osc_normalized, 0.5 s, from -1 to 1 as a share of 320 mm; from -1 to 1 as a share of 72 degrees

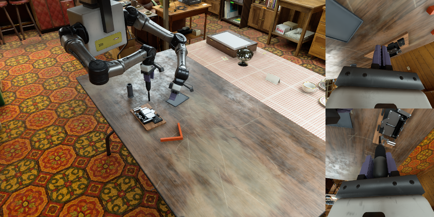R 421 18 263, -2 0 -100, 24 -97 0, 32. L 512 132 94, -8 -43 -90, 55 -77 32, 2. Base. Camera 1413 -909 1083, -54 57 -62, 74 68 -2

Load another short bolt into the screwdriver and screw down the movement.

[0.000, 0.000, 0.000, 0.000, 0.000, 0.000, 1.00, -0.043, -0.023, 0.089, -0.286, 0.293, 0.089, 1.00, 0.000, 0.000, 0.000]
